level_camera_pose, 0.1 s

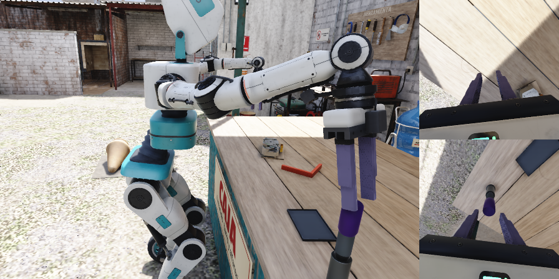R 282 249 444, 14 97 -20, 81 1 58, 58. L 287 313 1594, 5 100 2, 82 -3 -57, 39. Base. Camera 479, 1 31 95, 100 -3 0
R570562361514597480581501558058 L572578648505600502582497443039 B500500500

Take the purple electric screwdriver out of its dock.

R570569361514597480581500558058 L572578649
